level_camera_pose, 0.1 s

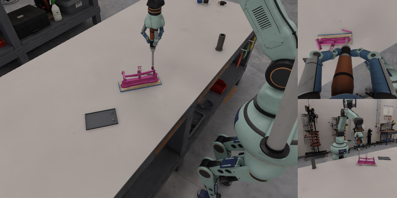R 22 604 957, -1 100 0, 95 1 -31, 22, tips 0 -25 144, 15 7 142, -15 7 142. Base. Camera 836, 0 73 69, 100 1 0
R505651489499600500595501469022t500500500i500500500m500500500 B500500500

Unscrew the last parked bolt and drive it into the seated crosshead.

R505651489499600500596501471007t499529484i482484486m520481483
